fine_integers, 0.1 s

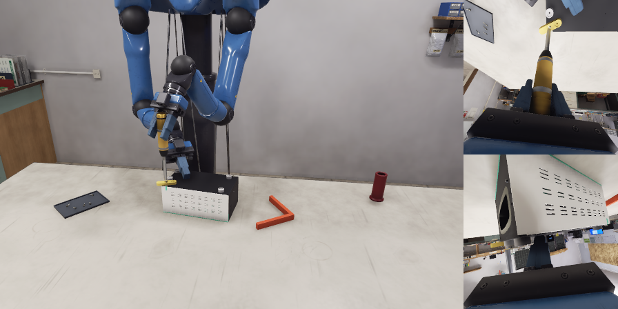R 534 89 114, 78 45 -44, -50 87 0, 0. L 595 28 269, 60 -22 -77, 34 94 0, 34. Base. Camera 1505 342 609, -91 -10 -39, -11 99 1
53406,8944,11417,-5320,19705,3272,0,59534,2814,26903,4311,24160,-1512,3412,0,0,0

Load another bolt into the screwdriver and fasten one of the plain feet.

53308,8869,10609,-5363,19912,3219,15,59586,2881,27566,4309,24174,-1509,2425,-10,13,3
